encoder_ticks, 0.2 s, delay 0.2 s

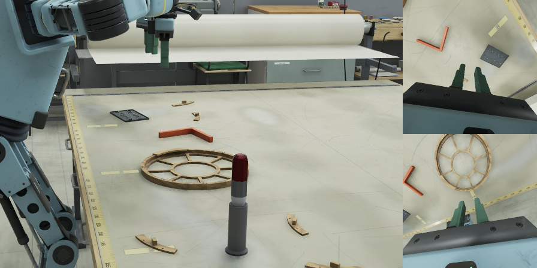R joints 123 74 -87 131 -77 99 -110, 347 -324 316, 0 0 -100, -22 -98 -1, 22. L joints 107 43 -79 122 -86 99 -72, 396 164 273, 0 0 -100, -49 87 1, 23. Torso joints 460. Base. Camera 11 -2035 620, 24 93 -28, 97 -24 2
3448,2894,1060,3537,1175,3177,802,22,3270,2533,1149,3432,1064,3171,1232,23,460,0,0,2048

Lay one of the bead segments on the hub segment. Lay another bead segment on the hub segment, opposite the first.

3390,3065,1040,3525,1093,3153,764,22,3237,2622,1116,3374,1011,3129,1412,23,459,0,0,2048
